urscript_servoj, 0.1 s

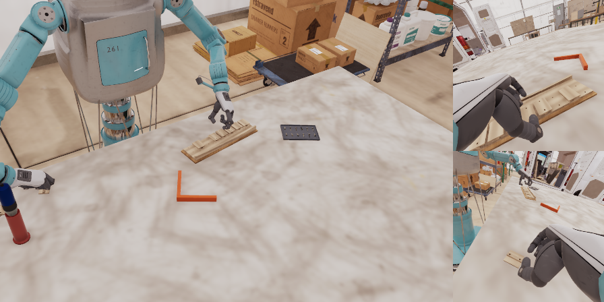R joints 45 50 -28 43 97 -97 -79, 418 -448 36, -36 18 -91, 43 90 0, 5, tips 17 32 106, 18 62 108, 6 43 74. L joints 4 44 -20 119 26 -46 52, 460 221 49, 15 -42 -89, -99 -11 -11, 30, tips 16 -16 107, 16 -78 107, 7 -44 74. Torso joints 290. Base. Camera 1553 -586 1060, -61 47 -64, 58 82 6
servoj([0.7883, 0.8741, -0.4950, 0.7510, 1.6876, -1.6870, -1.3858]) # right
rq_move(241) # right
set_thumb([0.017, 0.032, 0.106]) # right
set_index([0.018, 0.062, 0.108]) # right
set_middle([0.006, 0.043, 0.074]) # right
servoj([0.0764, 0.7694, -0.3471, 2.0708, 0.4564, -0.8086, 0.9037]) # left
rq_move(176) # left
set_thumb([0.016, -0.016, 0.107]) # left
set_index([0.016, -0.078, 0.107]) # left
set_middle([0.007, -0.044, 0.074]) # left
set_torso([0.290])
set_base([0.000, 0.000, 0.0000])

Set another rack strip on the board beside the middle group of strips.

servoj([0.7794, 0.8759, -0.4924, 0.7616, 1.6905, -1.6829, -1.3813]) # right
set_index([0.018, 0.062, 0.107]) # right
set_middle([0.006, 0.044, 0.074]) # right
rq_move(177) # left
set_middle([0.007, -0.044, 0.073]) # left
